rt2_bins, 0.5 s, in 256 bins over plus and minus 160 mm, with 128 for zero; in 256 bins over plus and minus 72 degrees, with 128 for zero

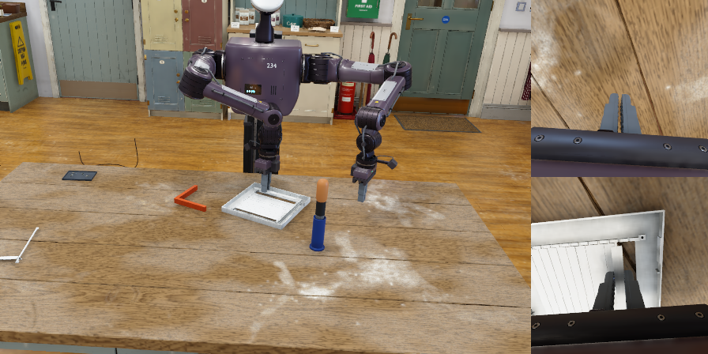R 332 36 39, 5 -3 -100, -89 44 -6, 12. L 464 370 86, 0 0 -100, 90 -44 0, 4. Base. Camera 2007 76 862, -91 -2 -42, -4 100 4

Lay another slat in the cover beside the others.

0 127 128 124 128 128 128 236 128 128 128 128 128 128 239 128 128 128
